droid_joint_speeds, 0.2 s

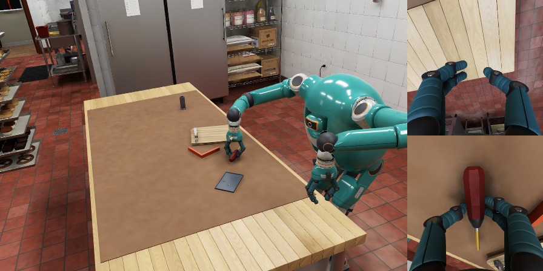R joints 68 58 -43 106 71 -98 99, 486 -222 778, 0 0 -100, 72 -70 0, 24, tips 0 -20 145, 12 21 146, -12 21 147. L joints 69 105 -48 118 -79 80 -161, 410 399 893, 0 0 -100, -96 27 0, 29, tips 0 24 145, 12 -22 146, -12 -23 146. Torso joints 404. Base. Camera 1091 1181 1669, -26 -85 -45, -94 33 -7

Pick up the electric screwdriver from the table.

[0.00, 0.00, 0.00, 0.01, 0.00, -0.01, 0.01, 0.92, 0.000, 0.000, 0.000, 0.000, 0.000, 0.000, 0.000, -0.007, -0.001, 0.00, 0.00, 0.00, 0.00, 0.00, 0.00, 0.00, 0.77, 0.000, 0.000, 0.000, 0.000, 0.000, 0.000, 0.000, 0.000, 0.000, 0.000, 0.000, 0.000, 0.00]
